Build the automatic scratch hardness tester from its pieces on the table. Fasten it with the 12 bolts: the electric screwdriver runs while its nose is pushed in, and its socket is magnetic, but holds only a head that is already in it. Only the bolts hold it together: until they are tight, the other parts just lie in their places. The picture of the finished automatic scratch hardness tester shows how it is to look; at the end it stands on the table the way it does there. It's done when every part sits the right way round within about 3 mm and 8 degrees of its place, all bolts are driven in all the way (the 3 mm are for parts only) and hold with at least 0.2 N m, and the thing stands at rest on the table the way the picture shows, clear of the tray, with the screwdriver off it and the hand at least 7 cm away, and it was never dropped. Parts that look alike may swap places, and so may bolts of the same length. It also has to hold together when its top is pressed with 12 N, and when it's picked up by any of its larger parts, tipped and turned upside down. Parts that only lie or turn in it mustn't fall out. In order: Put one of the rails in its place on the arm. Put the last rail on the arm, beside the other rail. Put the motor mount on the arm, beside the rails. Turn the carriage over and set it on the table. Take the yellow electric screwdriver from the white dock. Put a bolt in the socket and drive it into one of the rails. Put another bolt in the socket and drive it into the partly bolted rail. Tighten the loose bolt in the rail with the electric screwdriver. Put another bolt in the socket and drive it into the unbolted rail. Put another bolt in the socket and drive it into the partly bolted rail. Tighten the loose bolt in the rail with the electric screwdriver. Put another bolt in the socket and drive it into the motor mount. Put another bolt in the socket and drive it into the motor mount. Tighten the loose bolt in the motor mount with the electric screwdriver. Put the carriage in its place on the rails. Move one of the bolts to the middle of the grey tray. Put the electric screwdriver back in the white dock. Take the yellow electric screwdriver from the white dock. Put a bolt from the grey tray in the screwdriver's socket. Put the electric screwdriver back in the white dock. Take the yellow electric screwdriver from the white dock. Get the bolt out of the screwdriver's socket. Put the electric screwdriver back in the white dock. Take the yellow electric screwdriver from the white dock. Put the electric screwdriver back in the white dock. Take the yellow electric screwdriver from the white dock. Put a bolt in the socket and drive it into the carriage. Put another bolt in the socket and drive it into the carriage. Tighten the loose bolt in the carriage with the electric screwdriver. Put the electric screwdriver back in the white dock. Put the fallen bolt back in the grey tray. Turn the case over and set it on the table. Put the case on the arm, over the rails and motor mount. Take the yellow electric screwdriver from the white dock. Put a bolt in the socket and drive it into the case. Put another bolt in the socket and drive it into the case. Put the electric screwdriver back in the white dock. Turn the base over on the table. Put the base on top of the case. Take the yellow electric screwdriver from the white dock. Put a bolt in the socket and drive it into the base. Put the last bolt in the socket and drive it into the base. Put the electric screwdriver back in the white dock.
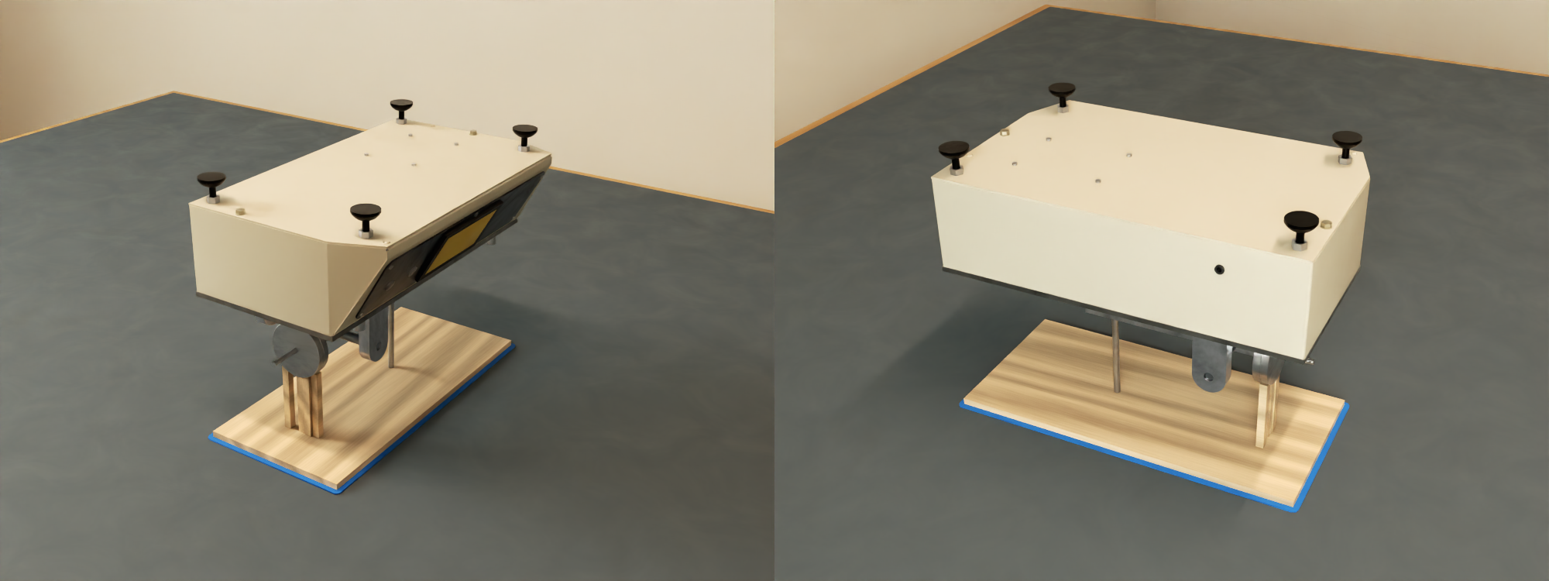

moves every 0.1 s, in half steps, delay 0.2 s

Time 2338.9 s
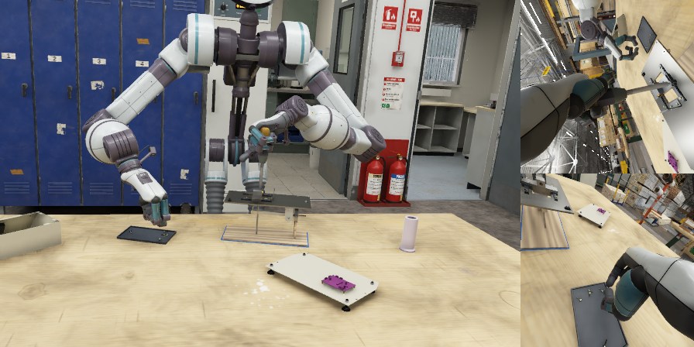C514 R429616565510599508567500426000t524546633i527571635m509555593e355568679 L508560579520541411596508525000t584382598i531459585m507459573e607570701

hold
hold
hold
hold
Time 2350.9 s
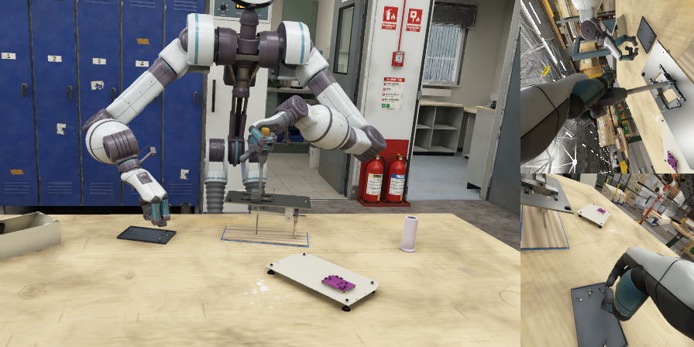C514 R429616565510599508567500426000t524546633i527571635m509555593e355568679 L508561579520541411596508525000t584382598i531460585m507459573e607570701

hold
hold
hold
hold
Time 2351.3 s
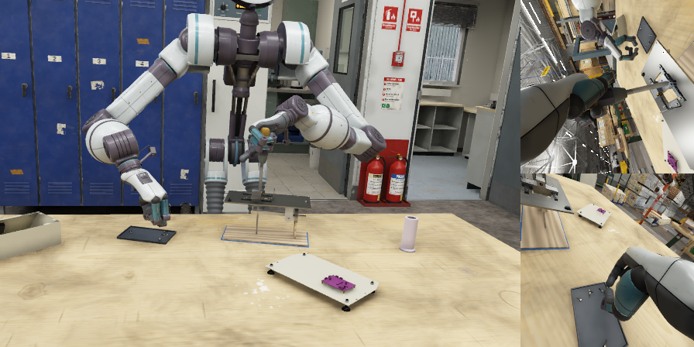C514 R429616565510599508567500426000t524546633i527571635m509555593e355568679 L508561579520541411596508525000t584382598i531460585m507459573e607570701

hold
hold
hold
hold
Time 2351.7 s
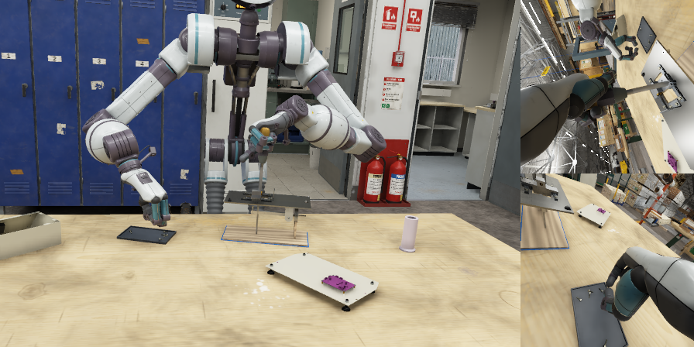C514 R429616565510599508567500426000t524546633i527571635m509555593e355568679 L508561579520541411596508525000t584382598i531460585m507459573e607570701

hold
hold
hold
hold
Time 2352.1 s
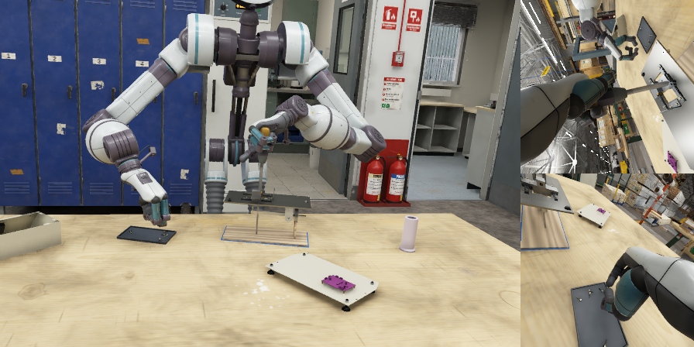C514 R429616565510599508567500426000t524546633i527571635m509555593e355568679 L508561579520541411596508525000t584382598i531460585m507459573e607570701

hold
hold
hold
hold
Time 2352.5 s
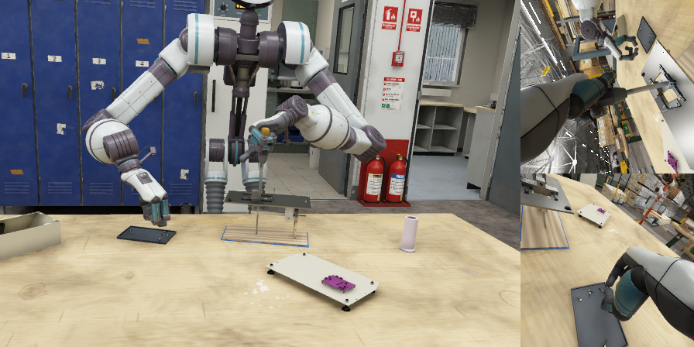C514 R429616565510599508567500426000t524546633i527571635m509555593e355568679 L508561579520541411596508525000t584382598i531460585m507459573e607570701

hold
hold
hold
hold
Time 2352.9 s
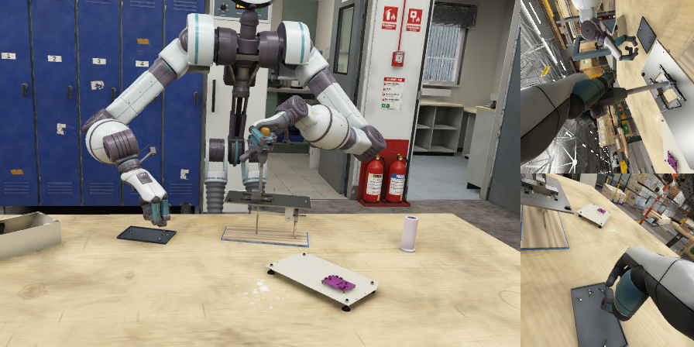C514 R429616565510599508567500426000t524546633i527571635m509555593e355568679 L508561579520541411596508525000t584382598i531460585m507459573e607570701

hold
hold
hold
hold
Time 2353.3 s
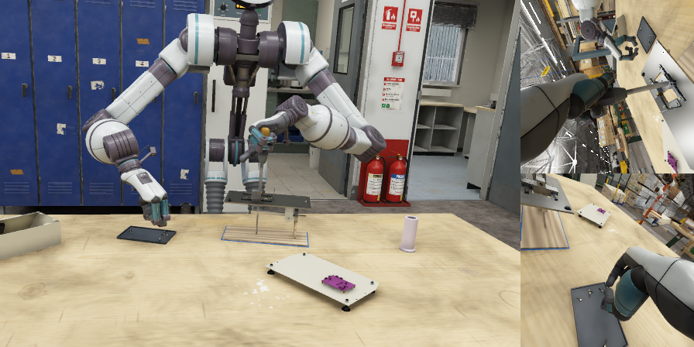C514 R429616565510599508567500426000t524546633i527571635m509555593e355568679 L508561579520541411596508525000t584382598i531460585m507459573e607570701

hold
hold
hold
hold
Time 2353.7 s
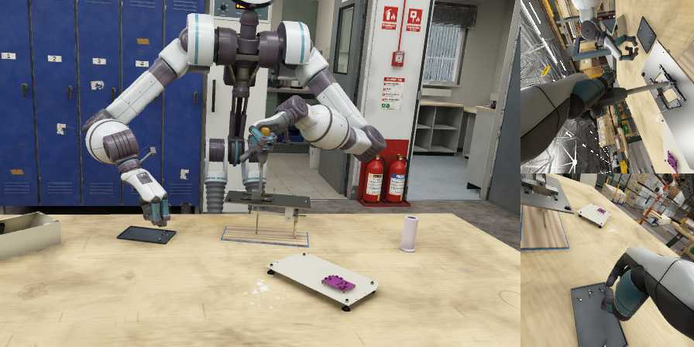C514 R429616565510599508567500426000t524546633i527571635m509555593e355568679 L508561579520541411596508525000t584382598i531460585m507459573e607570701

hold
hold
hold
hold
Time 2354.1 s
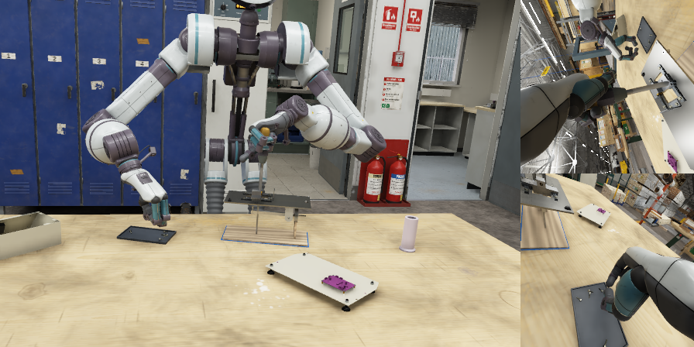C514 R429616565510599508567500426000t524546633i527571635m509555593e355568679 L508561579520541411596508525000t584382598i531460585m507459573e607570701

hold
hold
hold
hold
